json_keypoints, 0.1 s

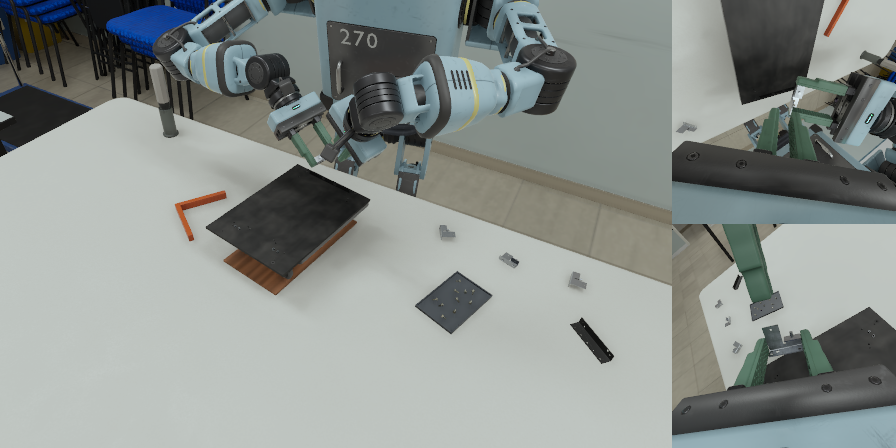R 424 -25 255, 38 72 -59, 81 -56 -16, 41. L 452 24 295, -44 -41 -80, -38 -72 58, 14. Base. Camera 1220 262 826, -71 -22 -67, -32 95 3
{"right": {"points": [378.4, -111.5, 325.4, 398.5, -8.3, 260.0, 448.5, -42.7, 249.9]}, "left": {"points": [504.7, 73.6, 390.9, 445.8, 12.0, 304.8, 458.7, 36.5, 285.1]}, "base": [0.0, 0.0, 0.000]}

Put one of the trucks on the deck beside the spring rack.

{"right": {"points": [382.9, -103.3, 319.4, 407.3, -2.8, 253.2, 449.4, -32.0, 244.7]}, "left": {"points": [504.8, 73.7, 390.8, 445.8, 12.1, 304.8, 458.8, 36.5, 285.1]}}
